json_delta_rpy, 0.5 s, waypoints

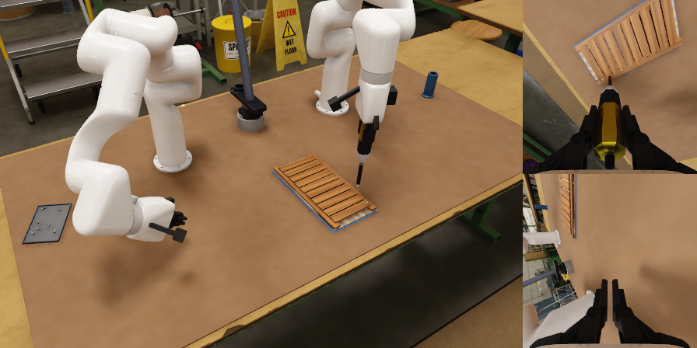R 417 -453 100, -26 74 -62, 25 -57 -78, 6. L 523 55 255, 0 1 -100, -89 45 0, 34. Camera 1214 -668 900, -67 39 -64, 51 86 -1

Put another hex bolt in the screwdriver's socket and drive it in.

{"right": {"position": {"x": -61.7, "y": -98.9, "z": -4.3}, "rotation": {"roll": -33.2, "pitch": 14.7, "yaw": -44.8}, "grip": 0.09}, "left": {"position": {"x": 6.9, "y": 10.2, "z": -35.4}, "rotation": {"roll": 0.2, "pitch": 0.4, "yaw": -3.0}, "grip": 0.00}}
